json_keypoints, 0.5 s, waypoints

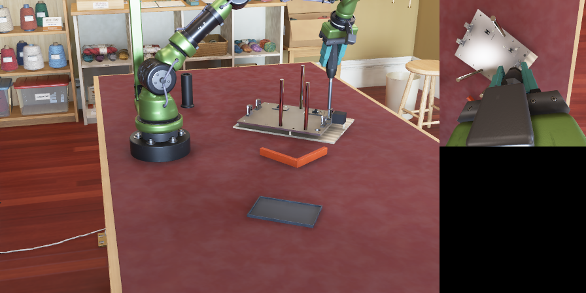R 531 77 210, -4 39 -92, 99 12 0, 37. Camera -162 -1522 617, 20 91 -37, 98 -22 -1
{"arm": {"points": [536.7, 31.1, 320.7, 503.3, 73.8, 210.0, 559.7, 80.8, 210.2]}}

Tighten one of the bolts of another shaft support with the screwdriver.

{"arm": {"points": [536.2, 29.9, 321.9, 510.9, 73.7, 211.2, 551.0, 78.7, 211.4]}}
